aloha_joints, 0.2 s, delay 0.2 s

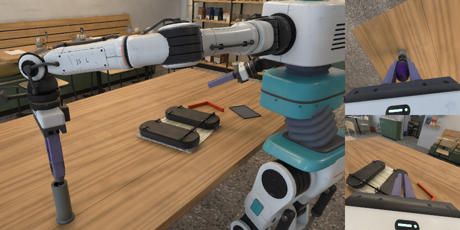R joints 82 30 -117 127 -5 -53 -85, 442 59 179, 63 63 -45, 71 -71 0, 7. L joints 77 105 -90 56 100 -81 -140, 171 788 162, 0 1 -100, 100 -1 0, 32. Torso joints 385. Base. Camera -483 880 565, 76 -51 -40, -55 -83 0
[1.337, 1.826, -1.573, 0.971, 1.745, -1.407, -2.443, 0.25, 1.438, 0.526, -2.036, 2.217, -0.093, -0.927, -1.482, 0.06, 0.385, 0.000, 0.000, 0.000]

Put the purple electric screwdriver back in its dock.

[1.336, 1.825, -1.581, 0.971, 1.750, -1.399, -2.445, 0.00, 1.438, 0.526, -2.036, 2.217, -0.094, -0.927, -1.482, 0.07, 0.386, 0.000, 0.000, 0.000]
